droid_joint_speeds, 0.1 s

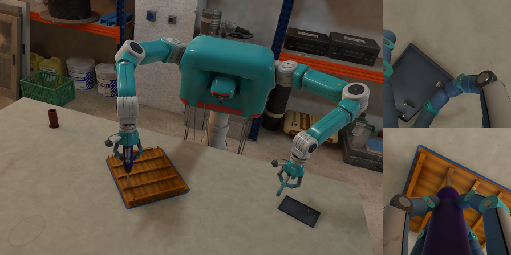R joints 98 43 -108 56 -60 72 5, 605 -273 172, 0 2 -100, -94 -34 -1, 29, tips 0 -21 122, 21 0 122, 0 22 122, -21 0 122. L joints 77 74 -96 106 -90 57 -69, 436 340 72, 3 -7 -100, -45 -89 5, 0, tips 0 5 110, 77 0 121, 0 -6 111, -78 0 121. Torso joints 428. Base. Camera 1486 69 915, -84 -12 -53, -21 97 12

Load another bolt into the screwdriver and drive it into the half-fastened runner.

[-0.09, -0.09, -0.21, -0.01, 0.12, -0.23, -0.03, 0.89, 0.000, 0.000, 0.000, 0.000, 0.000, 0.000, 0.000, 0.000, 0.000, 0.000, 0.000, 0.000, 0.03, -0.05, -0.04, 0.41, -0.24, -0.32, 0.23, 1.00, 0.000, 0.000, 0.000, -0.023, 0.000, 0.013, 0.000, 0.000, 0.000, 0.010, 0.000, 0.000, 0.079, 0.000, 0.000, 0.00]
